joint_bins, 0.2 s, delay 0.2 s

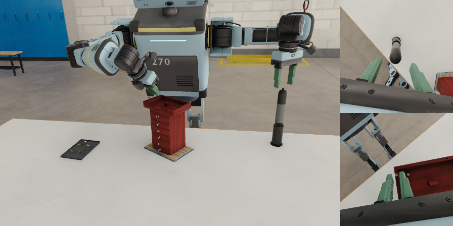R joints 110 19 -84 84 -56 91 96, 424 -4 226, -56 30 -77, 49 87 -1, 15. L joints 118 89 -79 113 -85 102 -116, 380 487 263, 0 0 -100, 64 -77 0, 62. Torso joints 420. Base. Camera 1449 275 575, -90 -20 -38, -20 98 -4

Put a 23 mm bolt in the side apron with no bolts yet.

133 127 131 125 132 133 129 35 128 128 128 128 128 128 128 143 128 128 128 128
